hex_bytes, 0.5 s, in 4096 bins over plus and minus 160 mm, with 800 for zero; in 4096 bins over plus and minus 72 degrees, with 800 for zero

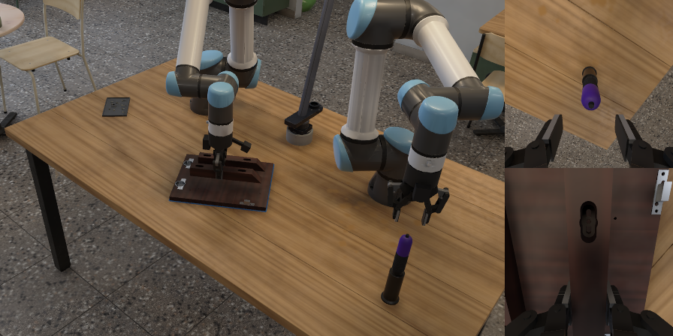R -64 1027 1406, 0 100 0, -13 0 -99, 29. L 405 817 962, 1 100 0, 98 -1 -18, 56. Camera 1866, 2 59 81, 100 -4 0

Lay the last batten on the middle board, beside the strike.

7FD806857800800800C5780080080080080080056F
